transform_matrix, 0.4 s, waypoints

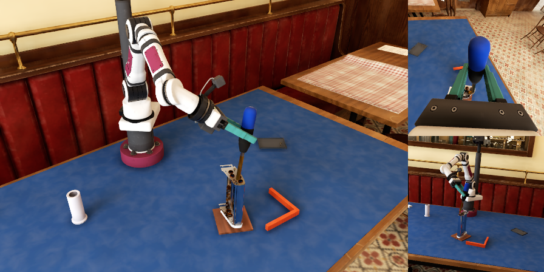R 397 -337 321, 79 21 -57, 33 -94 10, 34. Camera 354 -1134 804, -8 85 -52, 100 9 0
matrix: 0.517 0.328 0.791 0.397 0.269 -0.939 0.213 -0.337 0.813 0.103 -0.573 0.321; gripper: 0.034

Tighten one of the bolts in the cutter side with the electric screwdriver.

matrix: 0.515 0.328 0.792 0.396 0.268 -0.939 0.215 -0.338 0.814 0.102 -0.572 0.319; gripper: 0.000
